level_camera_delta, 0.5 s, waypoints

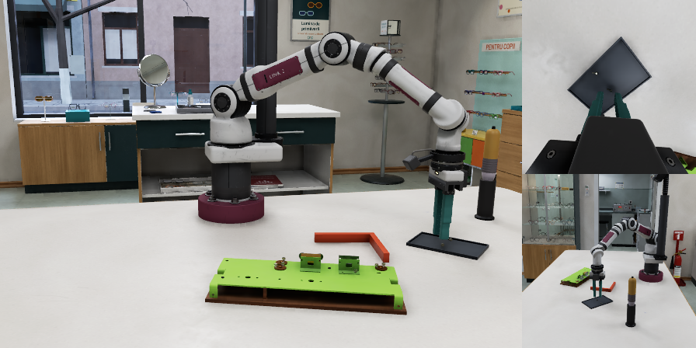R 387 349 1094, 0 100 1, 12 1 -99, 20. Camera 385, 0 20 98, 100 -1 0

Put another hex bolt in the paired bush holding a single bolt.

R502488496505425497509
